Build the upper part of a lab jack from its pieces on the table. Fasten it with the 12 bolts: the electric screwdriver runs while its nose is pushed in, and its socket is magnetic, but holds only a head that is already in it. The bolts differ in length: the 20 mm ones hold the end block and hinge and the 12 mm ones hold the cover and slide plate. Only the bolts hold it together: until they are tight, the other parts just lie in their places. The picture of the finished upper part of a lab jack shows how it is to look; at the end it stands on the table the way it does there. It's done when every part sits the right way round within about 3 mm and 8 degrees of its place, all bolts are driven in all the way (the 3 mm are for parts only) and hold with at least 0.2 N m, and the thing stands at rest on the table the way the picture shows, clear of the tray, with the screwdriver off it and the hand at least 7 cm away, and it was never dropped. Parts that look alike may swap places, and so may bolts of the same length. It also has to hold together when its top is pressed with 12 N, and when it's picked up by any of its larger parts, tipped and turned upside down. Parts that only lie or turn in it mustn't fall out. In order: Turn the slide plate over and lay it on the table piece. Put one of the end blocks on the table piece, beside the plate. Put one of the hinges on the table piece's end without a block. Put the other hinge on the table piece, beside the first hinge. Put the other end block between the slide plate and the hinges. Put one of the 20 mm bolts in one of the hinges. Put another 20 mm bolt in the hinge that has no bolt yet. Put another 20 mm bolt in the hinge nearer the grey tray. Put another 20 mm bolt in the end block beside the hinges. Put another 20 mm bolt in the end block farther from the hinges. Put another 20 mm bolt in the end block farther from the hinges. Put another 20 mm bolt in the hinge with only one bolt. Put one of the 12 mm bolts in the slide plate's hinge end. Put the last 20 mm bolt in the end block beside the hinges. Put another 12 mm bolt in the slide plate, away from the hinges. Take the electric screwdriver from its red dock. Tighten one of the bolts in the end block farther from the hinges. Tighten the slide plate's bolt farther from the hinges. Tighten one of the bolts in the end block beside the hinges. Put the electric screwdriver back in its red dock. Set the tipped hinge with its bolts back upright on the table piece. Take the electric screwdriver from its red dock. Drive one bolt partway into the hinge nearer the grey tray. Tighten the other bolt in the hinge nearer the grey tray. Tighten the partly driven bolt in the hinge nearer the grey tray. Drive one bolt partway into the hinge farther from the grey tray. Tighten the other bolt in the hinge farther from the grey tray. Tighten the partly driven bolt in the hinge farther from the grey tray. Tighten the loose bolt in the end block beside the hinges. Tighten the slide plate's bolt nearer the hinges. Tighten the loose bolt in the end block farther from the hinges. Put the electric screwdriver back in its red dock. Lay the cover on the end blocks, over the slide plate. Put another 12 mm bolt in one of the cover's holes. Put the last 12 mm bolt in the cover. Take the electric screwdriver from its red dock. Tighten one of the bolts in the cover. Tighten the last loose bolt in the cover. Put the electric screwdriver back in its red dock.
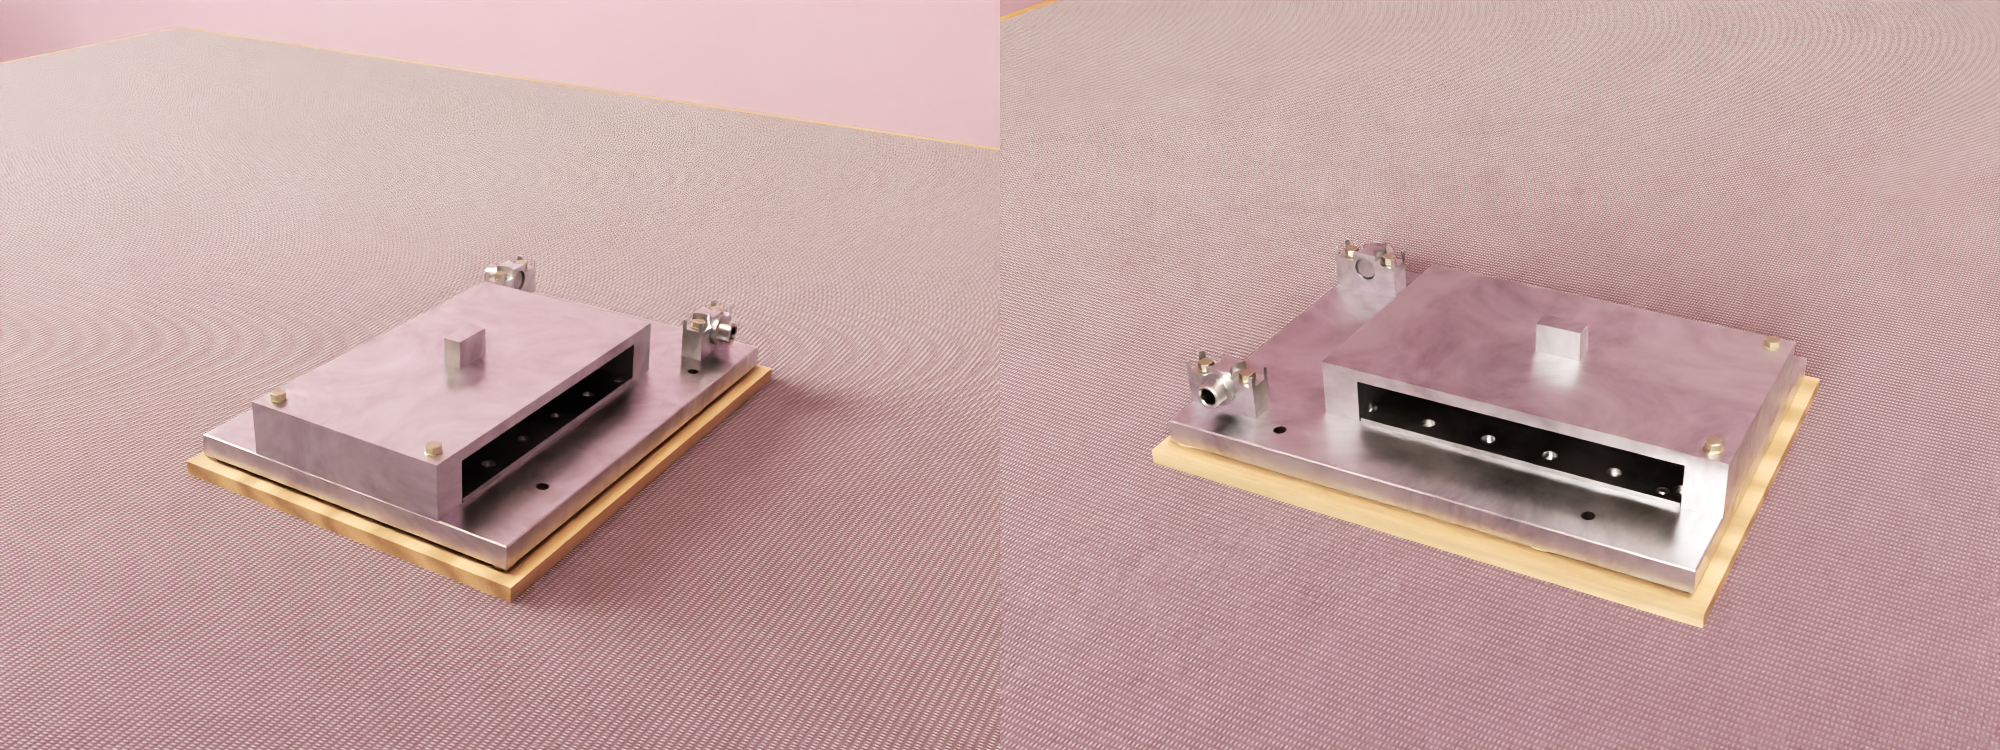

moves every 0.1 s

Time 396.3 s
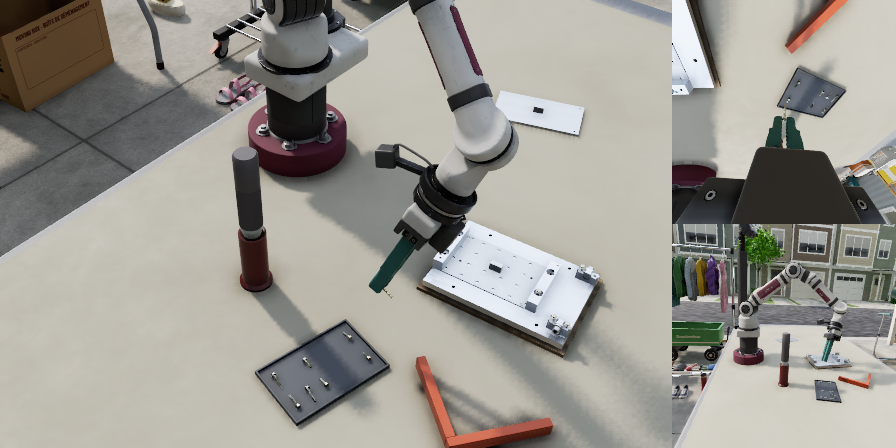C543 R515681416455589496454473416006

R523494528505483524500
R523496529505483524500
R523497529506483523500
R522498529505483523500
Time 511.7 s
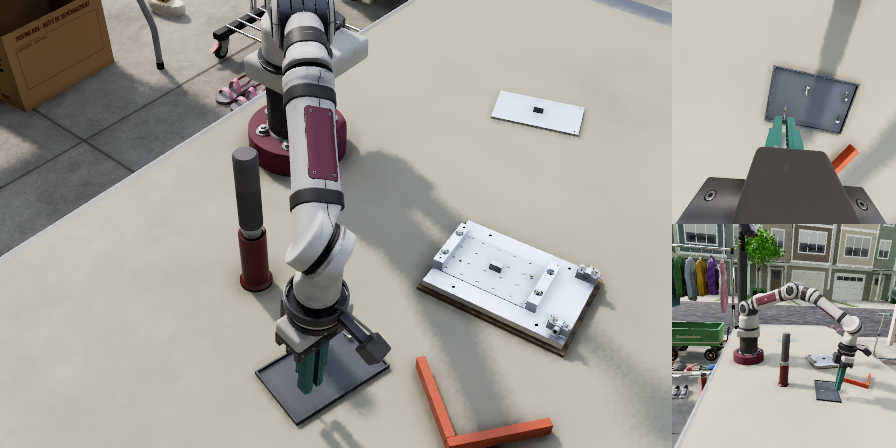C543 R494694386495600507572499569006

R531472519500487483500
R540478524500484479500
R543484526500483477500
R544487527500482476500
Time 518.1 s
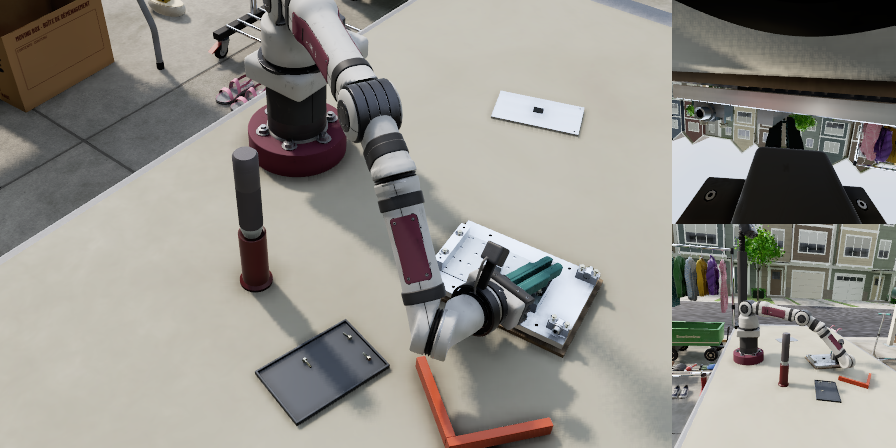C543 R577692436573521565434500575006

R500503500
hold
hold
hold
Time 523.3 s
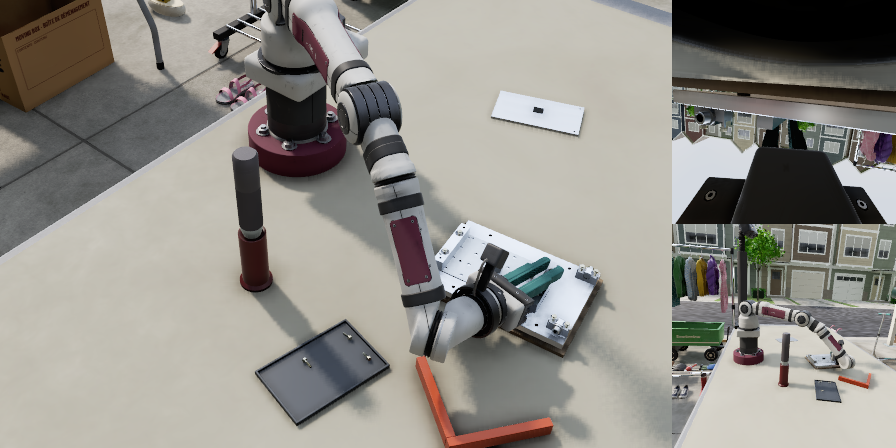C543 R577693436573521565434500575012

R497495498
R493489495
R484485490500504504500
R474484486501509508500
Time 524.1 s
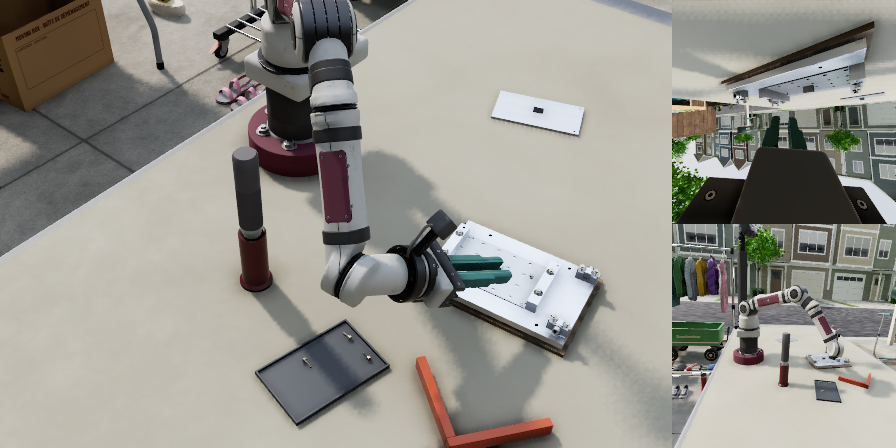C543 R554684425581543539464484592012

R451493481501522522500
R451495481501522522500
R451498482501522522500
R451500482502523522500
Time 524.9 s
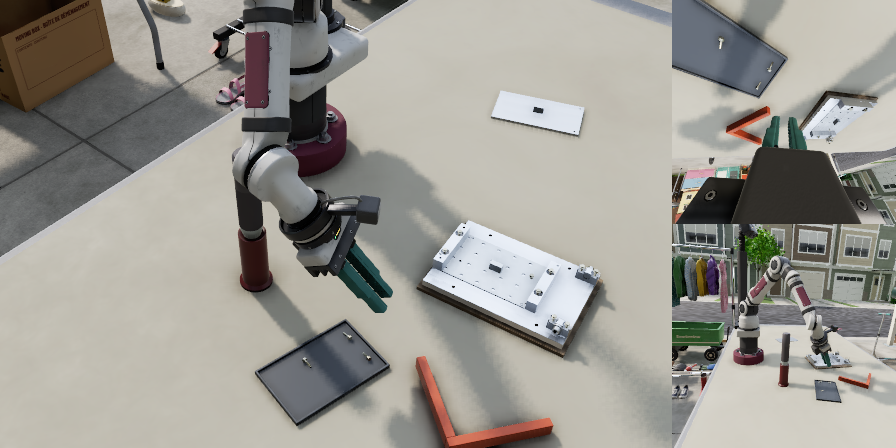C543 R514685410552585496539481590012

R451512480501523522500
R452517480500523521500
R458523481500520519500
R466528485500516516500
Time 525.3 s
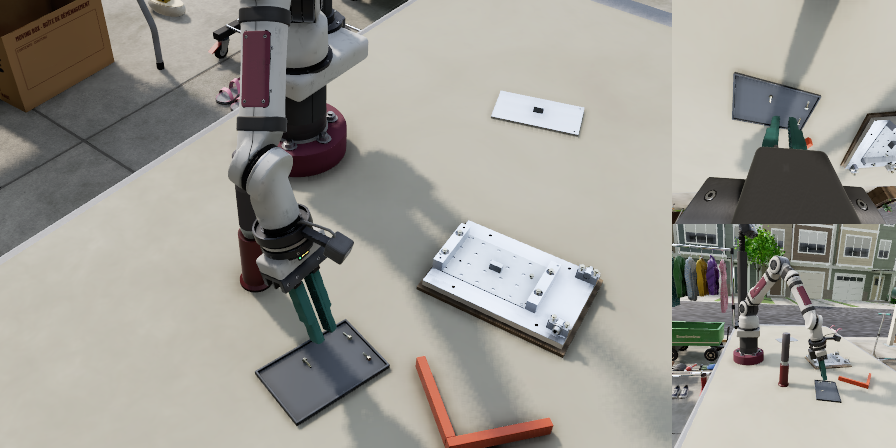C543 R498691403527595486565492576012

R479527490500511511500
R490523495
R496514498499502503500
hold
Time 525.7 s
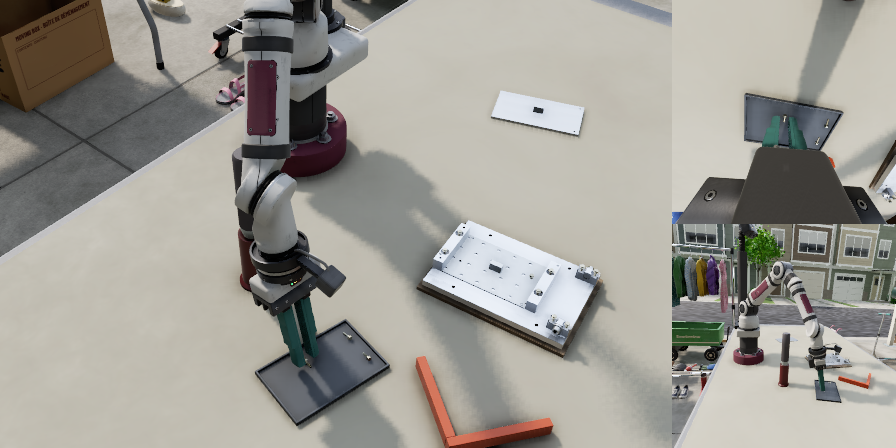C543 R492701400516597484572499569012

R500501500
hold
hold
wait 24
R500501500
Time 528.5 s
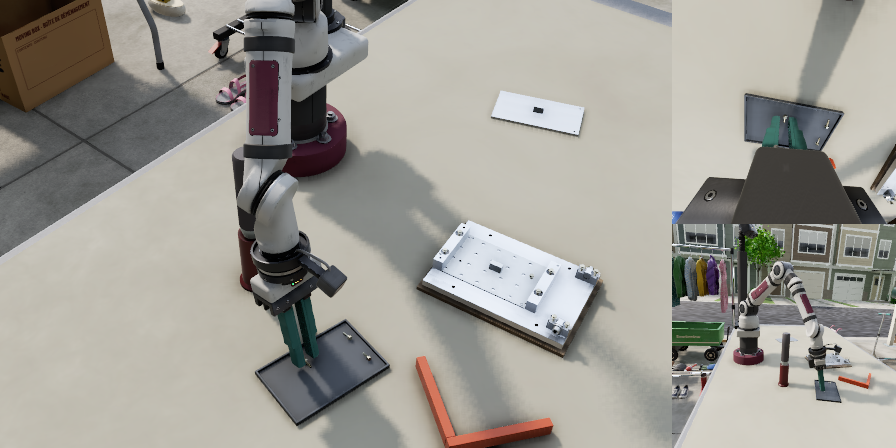C543 R492701400516597484572500569012

R500505501
R500508501500500500488
hold
hold
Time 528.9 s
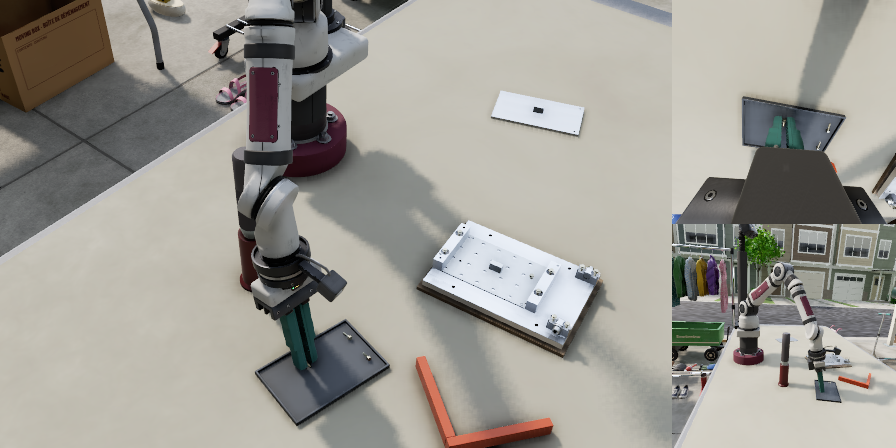C543 R492703400516597484572500569006

hold
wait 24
R500495501
R501489501
R509483502500495500500
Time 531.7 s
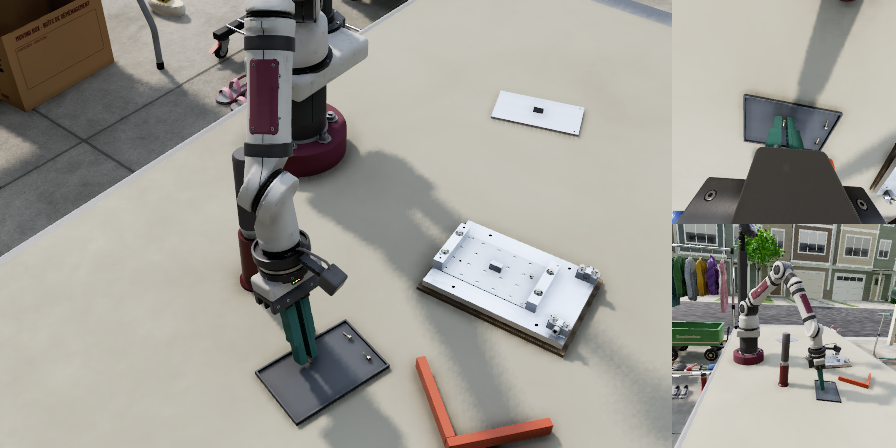C543 R492701401516597483572500569006

R521480504501489500500
R534483506501482500500
R545488507500475500500
R550493508500471499500
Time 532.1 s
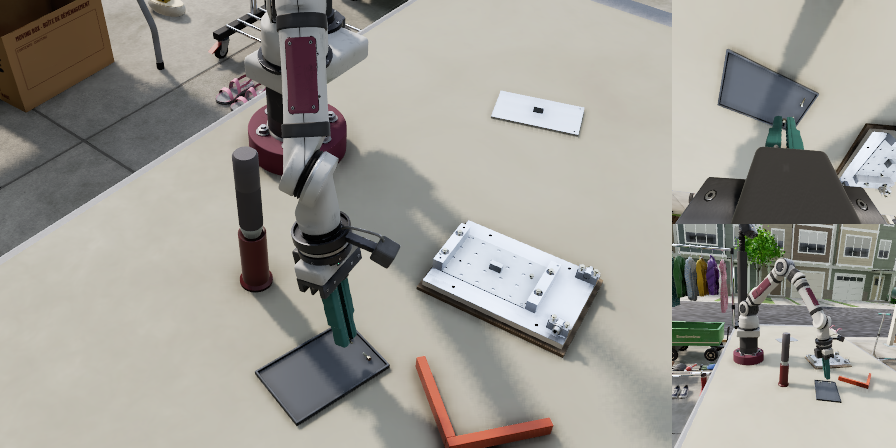C543 R507693404519598489549501587006

R552496509501470499500
R551499509501470499500
R551501509500470499500
R550505509500470499500
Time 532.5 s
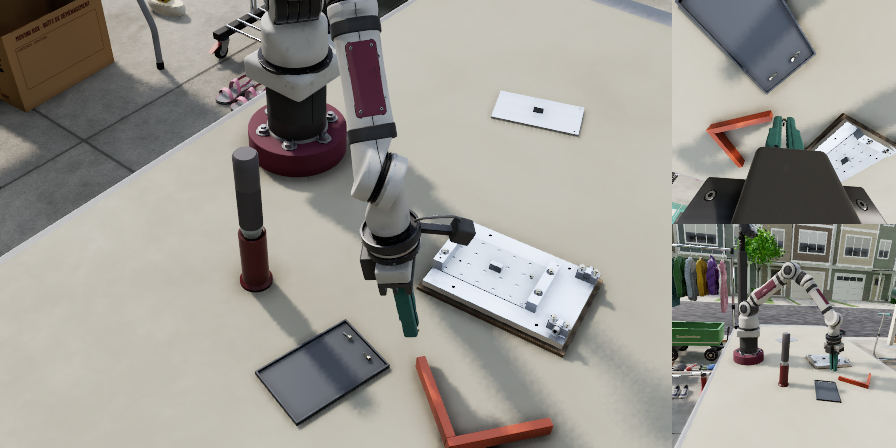C543 R528693408521598498508500600006

R550509508500471499500
R541515506500476498500
R529519504500484498500
R516519502500491499500
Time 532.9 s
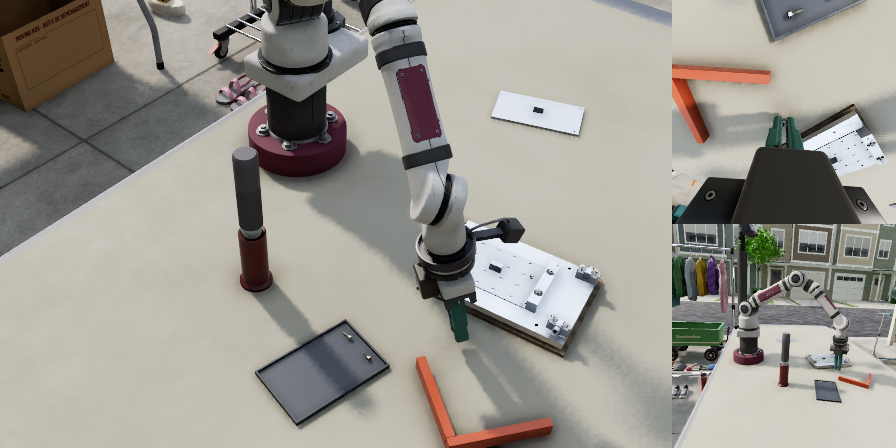C543 R542699410521598505480499598006

R508515501
R502509500
hold
R500501500
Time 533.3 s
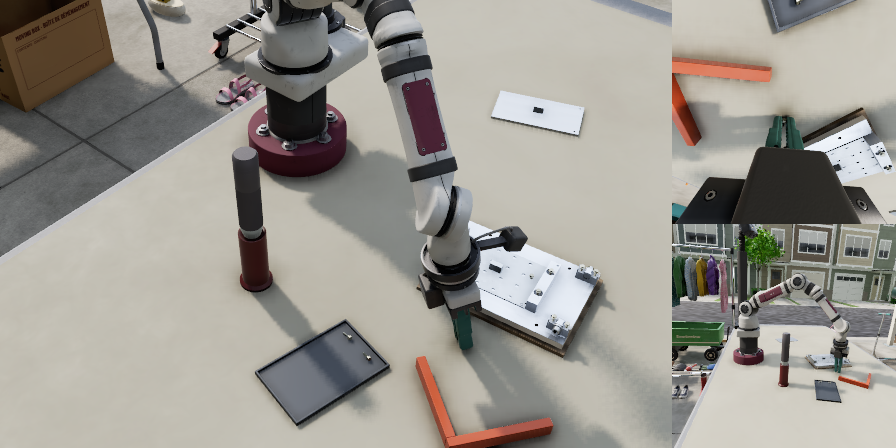C543 R544703410522597506476500597006

hold
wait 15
R499502499
R499503499500500500514
R500502500500500500508
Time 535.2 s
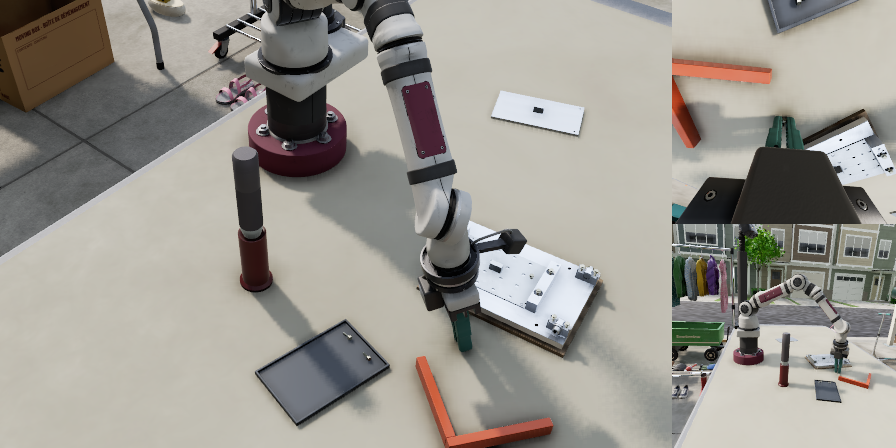C543 R544704410522597506476499597008

R500501500
hold
hold
hold
R500497500
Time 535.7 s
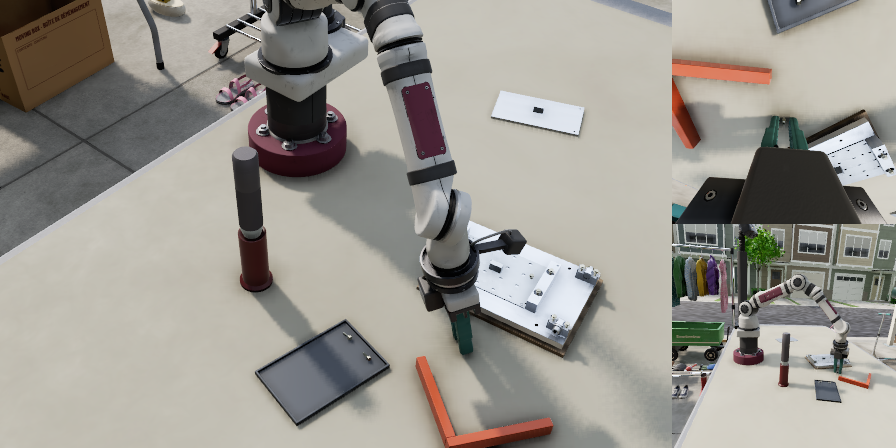C543 R544704410522597506476500597014

R500492500
R499489500501500495500
R499492501504500488500
R500495501505500481500
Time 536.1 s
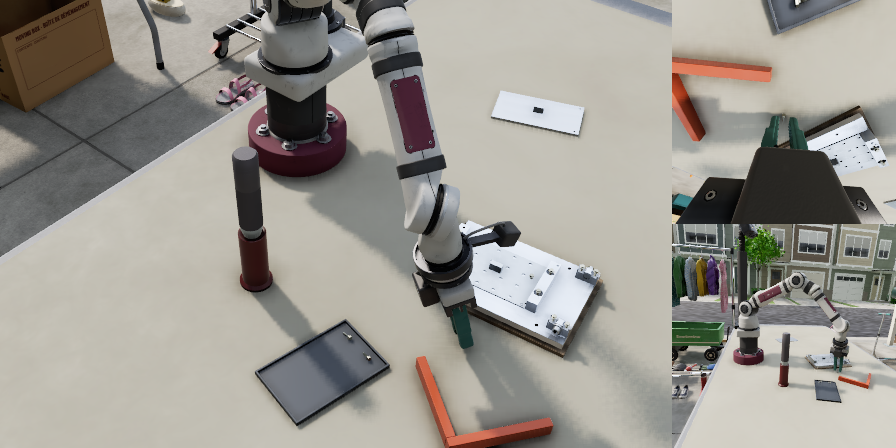C543 R544700410529595508476499597014

R501497501506500476500
R501498500506500474500
R501499500506500473500
R500499500506500473503
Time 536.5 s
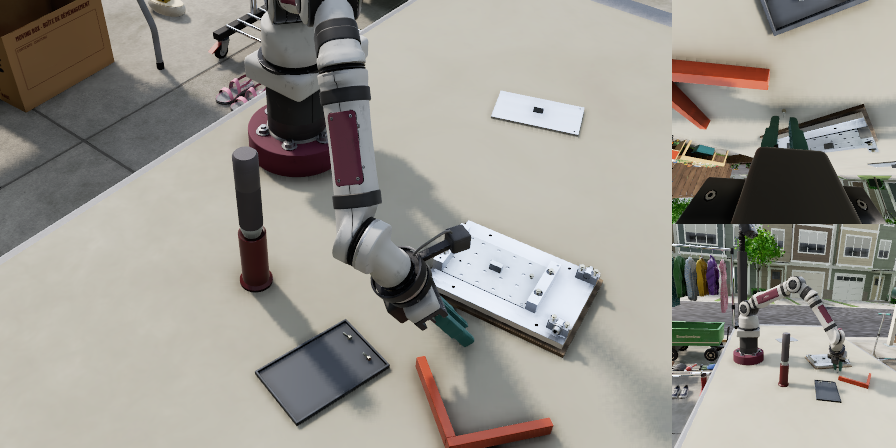C543 R544699411560578515476499597014

R500500500506500474500
R500501500505500478500
R501503500504500483496
R501503501502500489500
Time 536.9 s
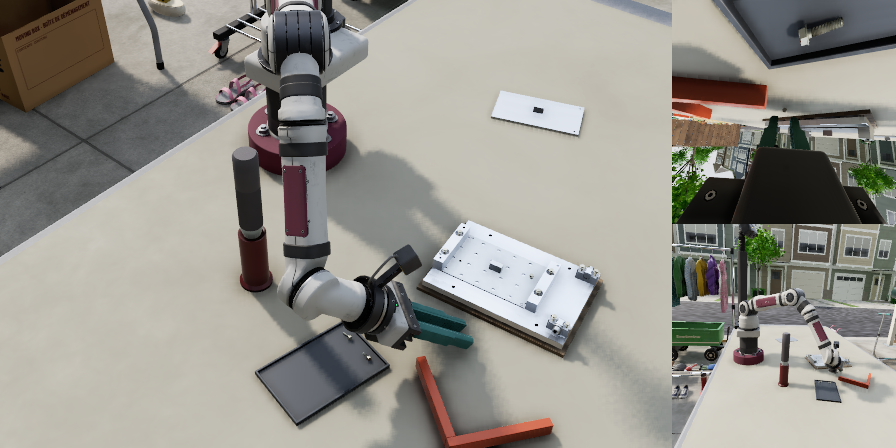C543 R545699410582554520476500597017

R500502501501500495500
hold
hold
hold
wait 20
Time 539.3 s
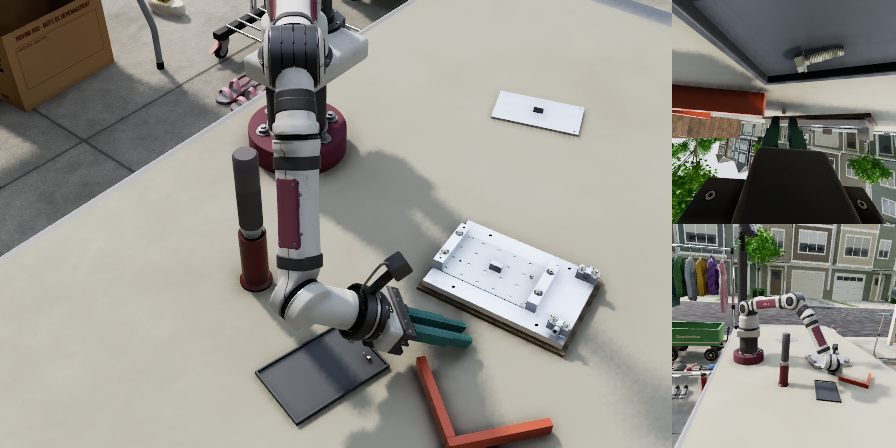C543 R545700411584550521476500597012

R500503500
R500506499
R500507499
R501505499
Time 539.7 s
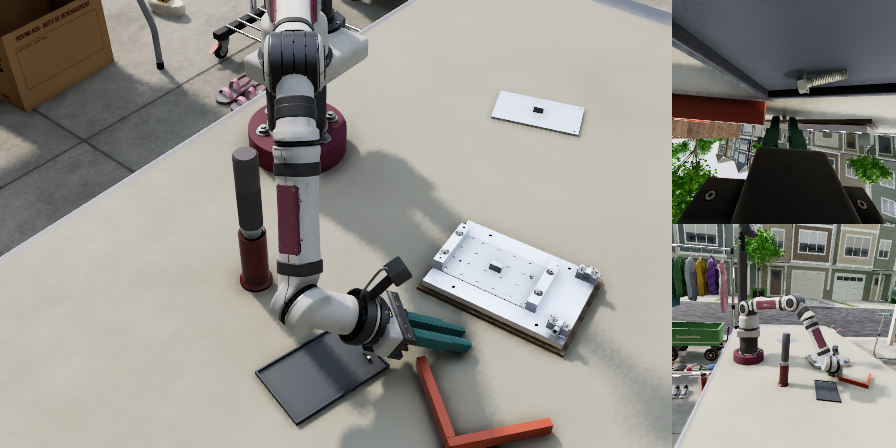C543 R545702410584550521476500597012

R501503499
hold
R500501500
R500501500500500500488
hold
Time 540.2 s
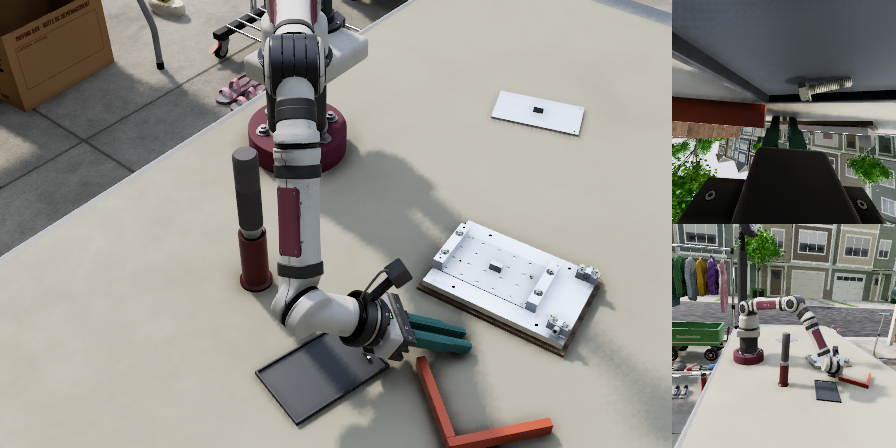C543 R545702410584550521476500597012

hold
hold
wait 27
R500498500
R500492500500500501500
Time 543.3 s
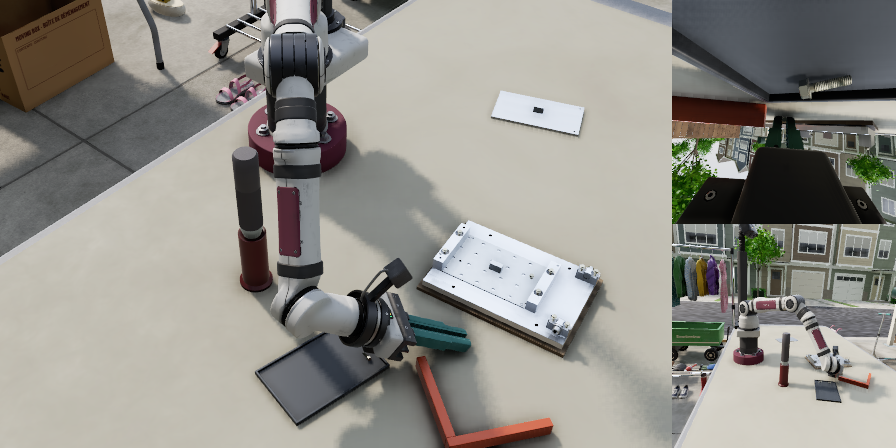C543 R545702410584550521476500597006

R502487501500501505500
R507486504500502514500
R511487506500504522500
R513490506500505526500
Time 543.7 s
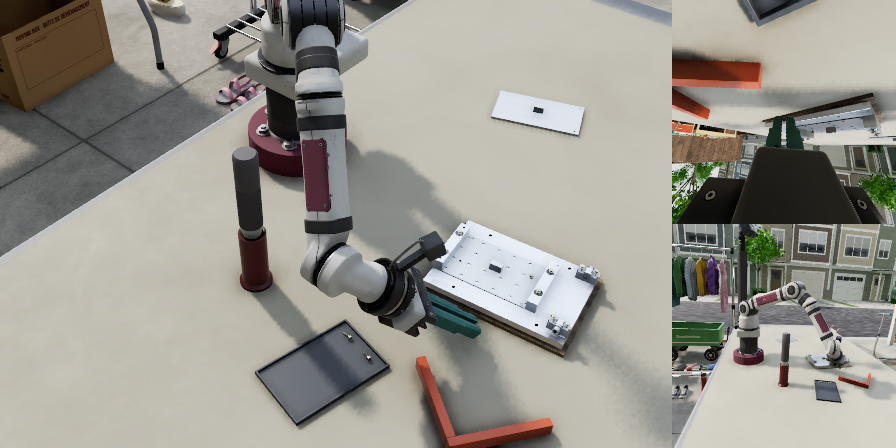C543 R548696412571568517481495598006

R513492508500505528500
R511494511500505528500
R509494514500506528500
R506495519500506527500
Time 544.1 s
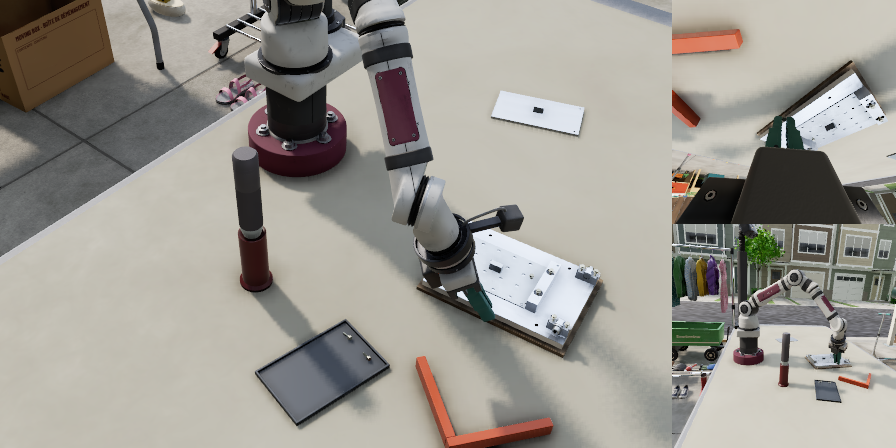C543 R552694417540591512492490599006

R502496525500506527500
R499499531501506528500
R496501536501506529500
R492502540501506529500
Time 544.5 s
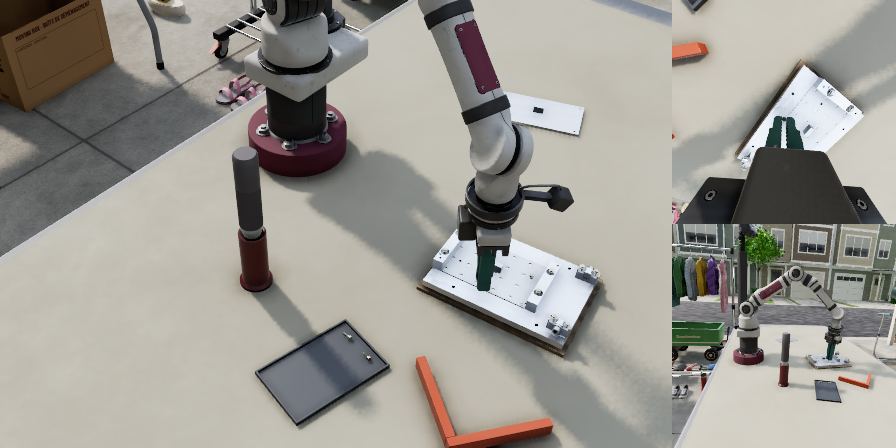C543 R551694430502599510504490599006

R491503540501506528500
R491503535501506524500
R493504527501505519500
R495505517501503512500
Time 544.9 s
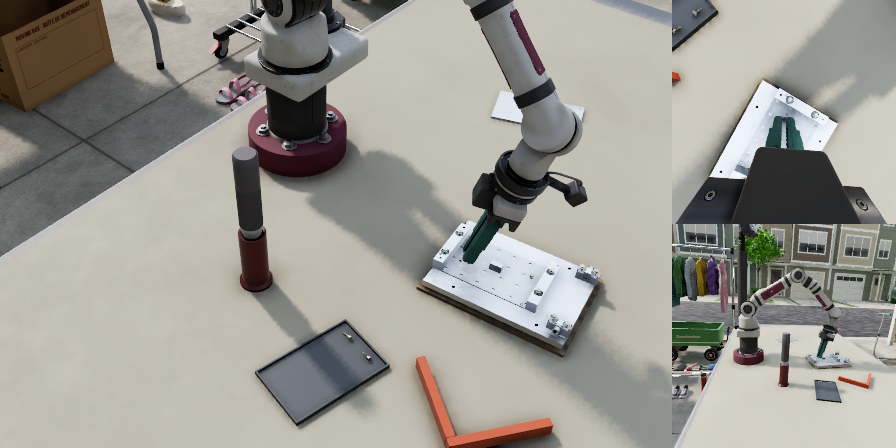C543 R548695443472595511514493599006

R497506509
hold
hold
hold
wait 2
